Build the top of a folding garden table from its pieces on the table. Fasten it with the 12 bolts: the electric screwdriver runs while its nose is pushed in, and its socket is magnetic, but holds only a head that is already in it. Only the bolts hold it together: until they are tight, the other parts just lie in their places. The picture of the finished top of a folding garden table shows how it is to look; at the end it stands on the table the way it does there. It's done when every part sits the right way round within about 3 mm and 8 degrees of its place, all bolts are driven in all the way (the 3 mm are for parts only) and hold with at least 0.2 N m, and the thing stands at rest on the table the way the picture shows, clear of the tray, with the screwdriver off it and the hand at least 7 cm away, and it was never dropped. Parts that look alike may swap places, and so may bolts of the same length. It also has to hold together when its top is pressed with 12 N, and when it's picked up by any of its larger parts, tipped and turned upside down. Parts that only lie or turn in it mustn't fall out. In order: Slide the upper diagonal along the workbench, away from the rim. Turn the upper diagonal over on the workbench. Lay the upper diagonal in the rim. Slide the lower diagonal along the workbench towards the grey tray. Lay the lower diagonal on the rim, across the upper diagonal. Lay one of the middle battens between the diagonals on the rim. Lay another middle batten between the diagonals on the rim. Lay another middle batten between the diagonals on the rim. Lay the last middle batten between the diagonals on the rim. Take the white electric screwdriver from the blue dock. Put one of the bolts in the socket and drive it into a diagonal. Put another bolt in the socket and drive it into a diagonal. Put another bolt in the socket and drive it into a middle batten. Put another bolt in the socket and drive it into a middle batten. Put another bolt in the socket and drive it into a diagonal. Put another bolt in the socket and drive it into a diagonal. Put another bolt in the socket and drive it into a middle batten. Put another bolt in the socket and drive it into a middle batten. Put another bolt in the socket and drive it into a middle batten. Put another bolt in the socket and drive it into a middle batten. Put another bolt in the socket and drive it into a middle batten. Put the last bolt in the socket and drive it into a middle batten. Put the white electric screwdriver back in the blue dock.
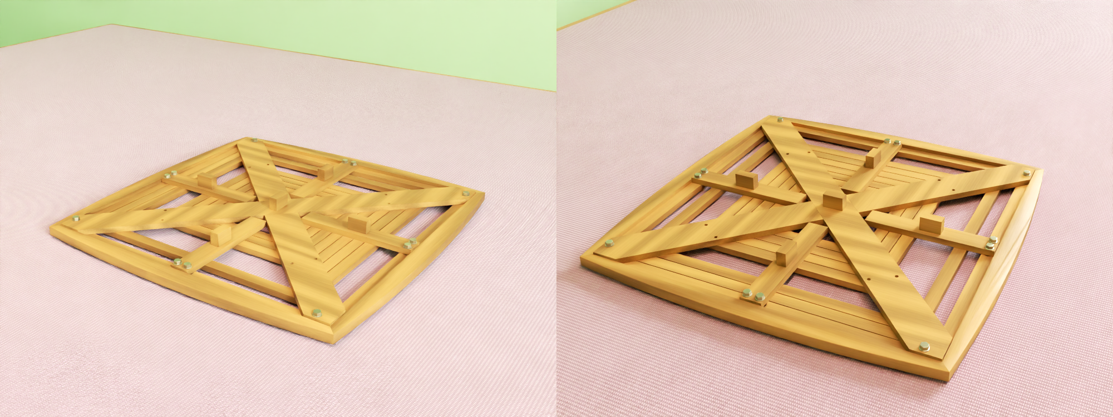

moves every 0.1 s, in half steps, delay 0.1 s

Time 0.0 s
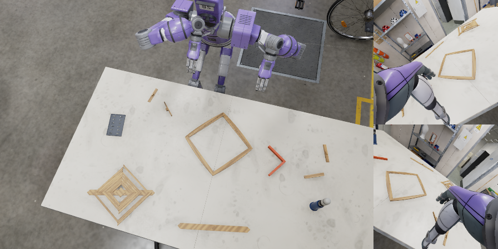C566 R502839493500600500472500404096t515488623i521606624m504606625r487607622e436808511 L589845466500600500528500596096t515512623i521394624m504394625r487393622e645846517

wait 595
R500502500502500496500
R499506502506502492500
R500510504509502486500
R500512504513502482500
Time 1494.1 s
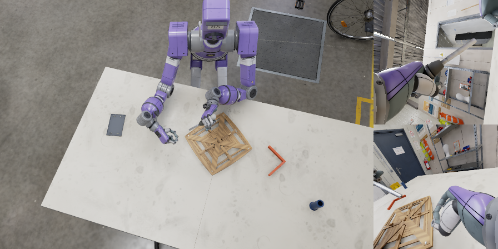C566 R474891403581557512515500401000t518541606i519553607m507545562r490544556e454894484 L522854396533526409563566541000t535436602i520462567m505463566r490465560e581894477

hold
Rt501503499 Lm501492494
hold
L494504499
L484516497m500492494
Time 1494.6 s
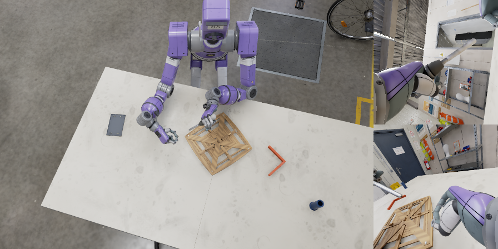C566 R474891403581557512515500401000t518541606i519553607m507545562r490544556e454894484 L522854396533526409563566541000t535436602i520462567m506463566r490465560e581894477

L469532494
L459544494499502502500
Rt500503498 L455548492
L459542494
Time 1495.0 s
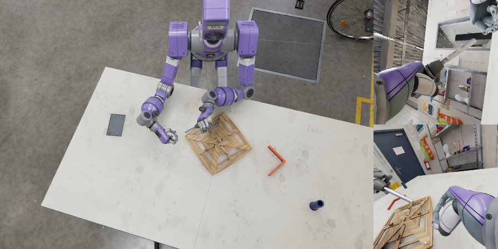C566 R474891403581557512515500401000t518541606i519553607m507545562r490544556e454894484 L514862395532525409563567540000t535436602i520462567m506463566r490465560e576896480

L467530495
L475524497m499492494
L481518498
L489510499
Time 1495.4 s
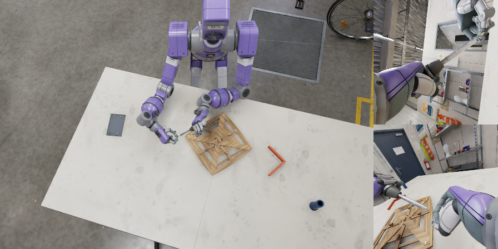C566 R474891403581557512515500401000t518540606i519553607m507545562r490544556e454894484 L508868394532525409563567540000t535436602i520462567m505463566r490465560e571897481

hold
R500498500i501497498
hold
hold
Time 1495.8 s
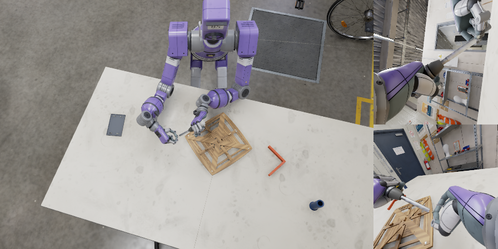C566 R474891403581557512515500401000t518541606i520553607m507545562r490544556e454894484 L508868394532525409563567540000t535436602i520462567m505463566r490465560e571897481

R500502500i500497498 Lm500492494
hold
hold
R500498500
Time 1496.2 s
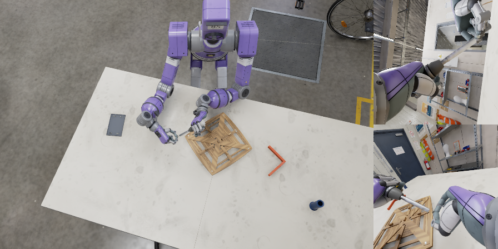C566 R474891403581557512515500401000t518541606i519553607m507545562r490544556e454894484 L508868394532525409563567540000t535436602i520462567m505463566r490465560e571897481

Li501492491
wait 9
Lm501492494
hold
Lr500493493
Lm500492494
hold
hold
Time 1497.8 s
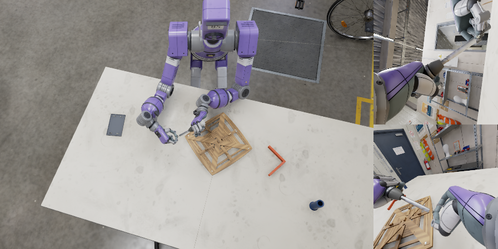C566 R474891403581557512515500401000t518541606i519553607m507545562r490544556e454893484 L508868394532525409563567540000t535436602i520462567m506463566r491465560e571897481

hold
hold
Li501492490m499492494
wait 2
R502500501i500497499
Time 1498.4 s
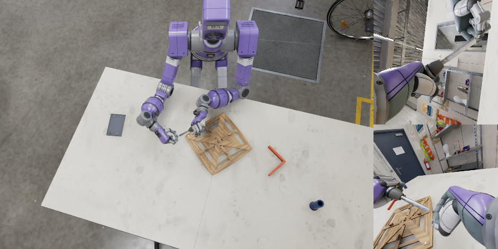C566 R474891403581557512515500401000t518541606i519553607m507545562r490544556e454893484 L508868394532525409563567540000t535436602i520462566m505463566r491465560e571897481

R505500503m500500501r500499500
R510498502i500498499
R510496502r500499501
R508494502m500500501 Lr499493493
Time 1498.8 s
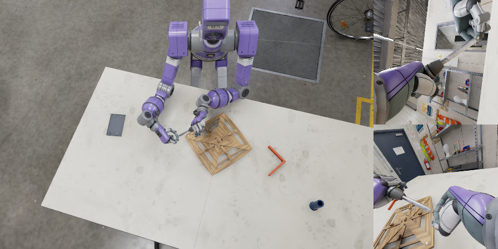C566 R476891403581557512515500401000t518541606i519553607m507545563r490543556e455894485 L508868394532525409563567540000t535436602i520462566m505463566r491465560e571897481

R504496500t500502499
Rm500500501
R501500498m500500501
Rr500500501 Lm500492495
R502500501
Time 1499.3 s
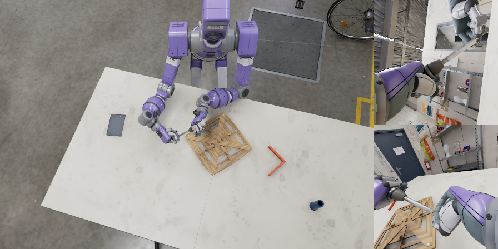C566 R476890403581557512515500401000t518541606i519553607m507545564r490543557e455894484 L508868394532525409563567540000t535436602i520462566m505463566r490465560e571897481

R501500503
R500498504
R498498504m500500501 Lr499492494
R497498501
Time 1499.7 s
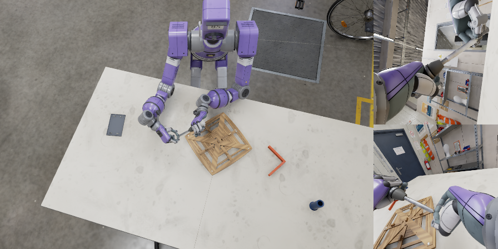C566 R476890404581557512515500401000t518541606i519553607m507545565r490543558e455894485 L508868394532525409563567540000t535436602i520462567m505463566r490465560e571897481

R498498499
R499496497 Lm500492494
R501498498
hold
